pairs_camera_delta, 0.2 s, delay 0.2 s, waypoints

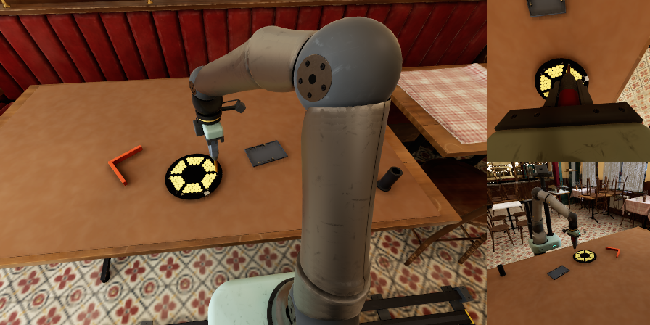R -98 -43 688, -3 65 76, 35 72 -60, 30. Base. Camera 652, 0 -64 -77

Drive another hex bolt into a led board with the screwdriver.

position x=-1 y=+7 z=+8 rotation rx=+0.0 ry=+0.0 rz=-0.1 grip=-30 | base forward=+0 left=-1 turn_left=+0.0
